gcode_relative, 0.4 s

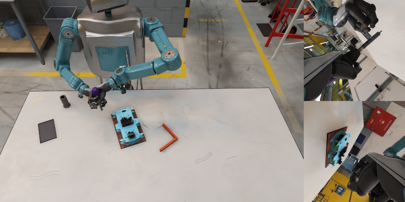R 451 -73 149, 94 24 -24, -24 97 4, 4, tips 18 33 106, 18 61 107, 6 43 73. L 524 -69 272, 95 -25 -16, 27 95 14, 0, tips 36 -62 103, 20 -35 71, 5 -34 70. Base. Camera 1229 234 1148, -64 0 -77, 1 100 -1

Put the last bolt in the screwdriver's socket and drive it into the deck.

T1 G91 G1 X27.3 Y-37.8 Z5.7 A5.0 B10.2 C-10.1 S4.4
T1 M100 (middle) 0.0 0.3 1.2
T2 G91 G1 X25.2 Y54.3 Z-39.9 A0.0 B-0.2 C0.6 S0.0
